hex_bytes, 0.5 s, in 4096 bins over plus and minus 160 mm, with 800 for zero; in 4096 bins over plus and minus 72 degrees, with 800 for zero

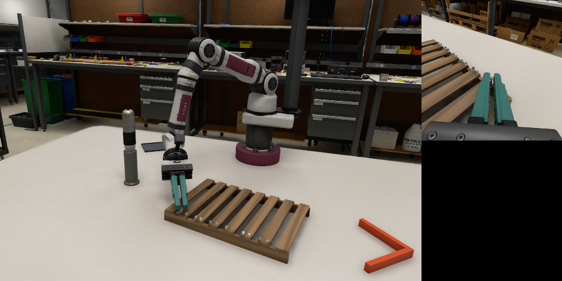R -59 375 655, 18 35 -92, -98 0 -20, 6. Camera 428, 1 31 95, 100 -3 0

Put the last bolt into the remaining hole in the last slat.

7CB7FF823800800800D90
